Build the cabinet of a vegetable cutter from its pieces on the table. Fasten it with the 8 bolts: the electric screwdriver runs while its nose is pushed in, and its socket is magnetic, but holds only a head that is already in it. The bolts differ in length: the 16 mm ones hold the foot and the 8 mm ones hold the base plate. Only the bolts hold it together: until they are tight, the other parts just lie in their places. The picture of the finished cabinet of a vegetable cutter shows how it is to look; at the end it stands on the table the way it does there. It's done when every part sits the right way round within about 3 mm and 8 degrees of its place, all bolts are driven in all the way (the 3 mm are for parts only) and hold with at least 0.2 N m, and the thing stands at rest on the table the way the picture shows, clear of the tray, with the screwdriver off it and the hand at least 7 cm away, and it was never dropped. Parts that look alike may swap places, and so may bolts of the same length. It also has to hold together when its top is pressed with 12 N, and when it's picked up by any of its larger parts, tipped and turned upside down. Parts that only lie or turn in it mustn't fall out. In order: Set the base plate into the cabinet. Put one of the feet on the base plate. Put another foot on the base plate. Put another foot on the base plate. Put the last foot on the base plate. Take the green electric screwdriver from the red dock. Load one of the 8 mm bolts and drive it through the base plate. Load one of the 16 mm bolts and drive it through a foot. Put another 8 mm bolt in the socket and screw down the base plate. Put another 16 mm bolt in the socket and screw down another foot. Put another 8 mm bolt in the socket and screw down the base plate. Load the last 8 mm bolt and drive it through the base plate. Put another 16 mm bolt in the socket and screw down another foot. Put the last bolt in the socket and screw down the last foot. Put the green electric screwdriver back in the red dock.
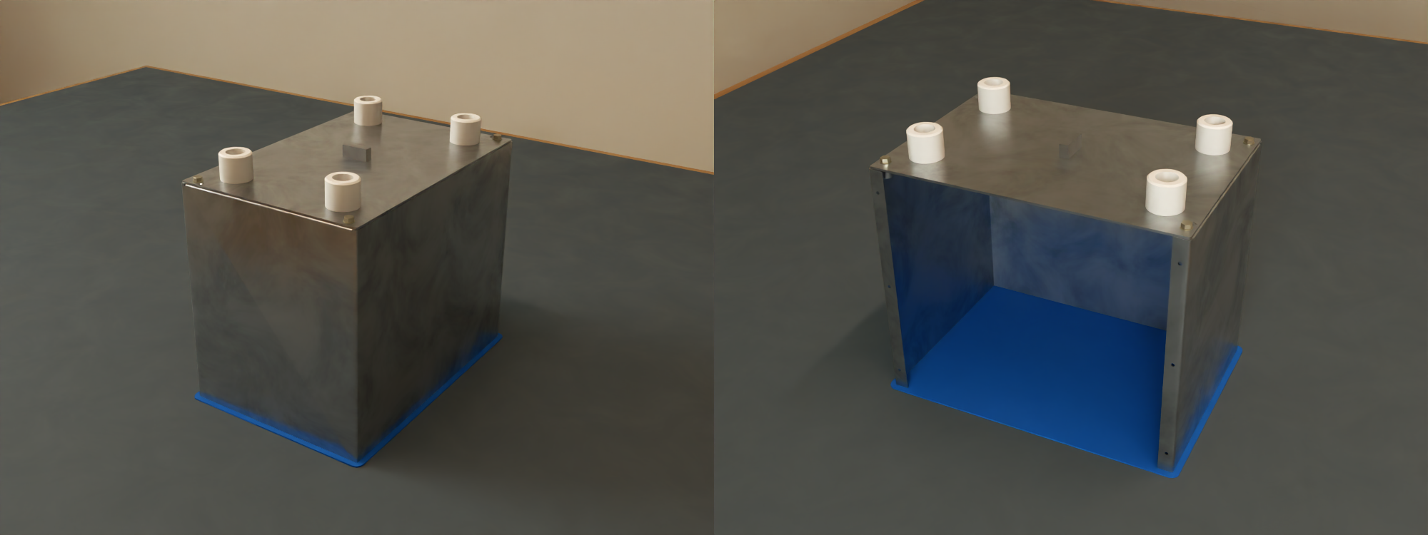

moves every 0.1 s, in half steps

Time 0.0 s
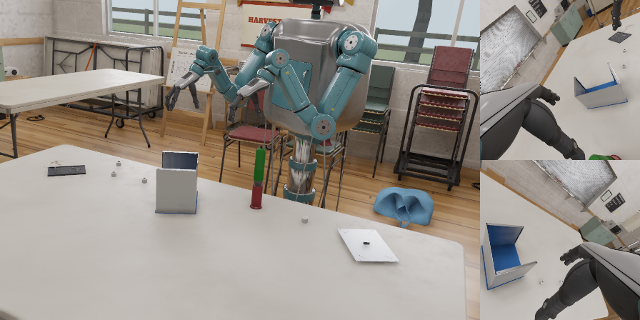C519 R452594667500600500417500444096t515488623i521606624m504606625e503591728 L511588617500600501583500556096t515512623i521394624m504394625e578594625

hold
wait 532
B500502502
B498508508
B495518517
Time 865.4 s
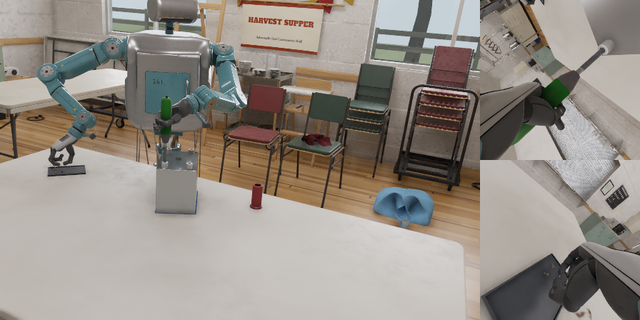C519 R324669678495600495420493440003t518534606i518560608m506544574e298585735 L445593587490518402598485488000t518438617i522432624m505462620e500591695

L500506500
L500510500
L500510500
L500510500
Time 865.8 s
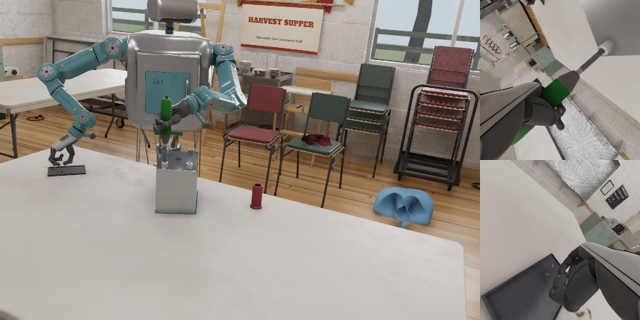C519 R324669678495600495420493440003t518534606i518560608m506544574e298585735 L445594587490519402598485488000t518438617i522432624m505462620e499591695

hold
R500500500
L500508500
L500510500
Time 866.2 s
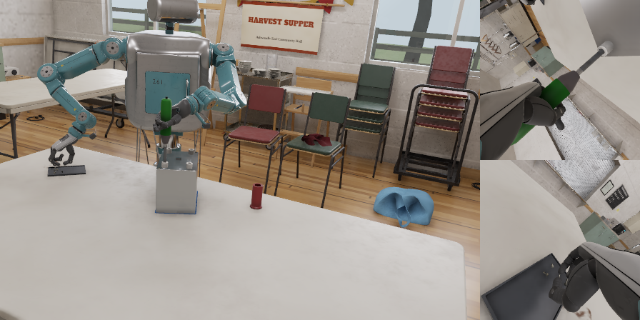C519 R324669678495600495420493440003t518534606i518560608m506544574e298585735 L445594587490519402598486487000t518438617i522432624m505462620e499591695

hold
hold
hold
hold
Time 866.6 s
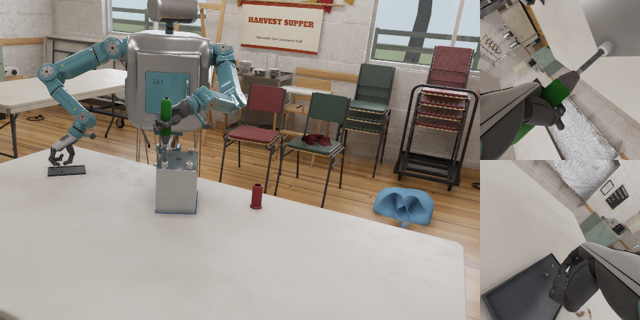C519 R324669678495600495420493440003t518534606i518560608m506544574e298585735 L445594587490519402598486487000t518438617i522432624m505462620e499591695

L500510502
hold
hold
hold
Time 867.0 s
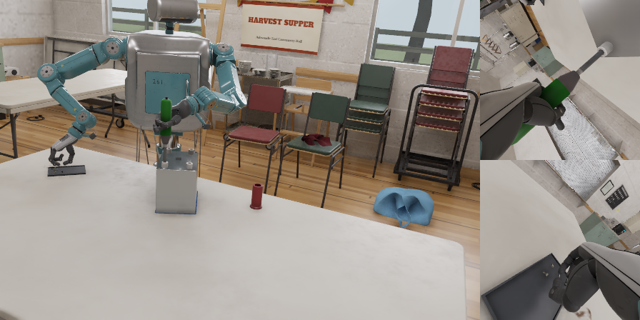C519 R324669678495600495420493440003t518534606i518560608m506544574e298585735 L445594587490519402598486487000t518438617i522432624m505462620e499591696

hold
hold
L500510500m501505497
hold
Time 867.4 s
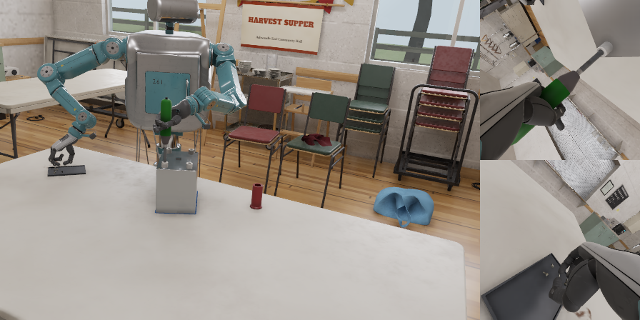C519 R324669678495600495420493440003t518534606i518560608m506544574e298585735 L445594587490519402598486488000t518438617i522432624m505462620e499591696

hold
Lm500503499
Lm500502499
Lm500503498
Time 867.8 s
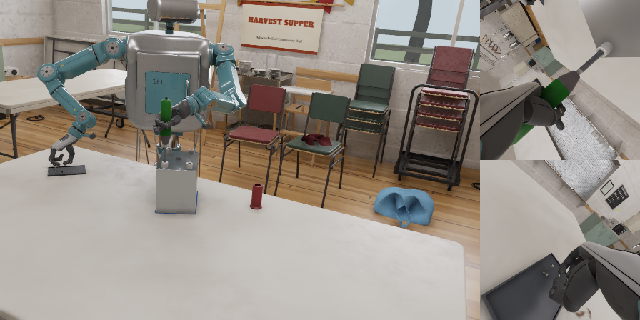C519 R324669678495600495420493440003t518534606i518560608m506544574e298585735 L445594587490519402598485487000t518437617i522432624m505461620e499591696

L500510500m501505497
hold
hold
Lm500503498
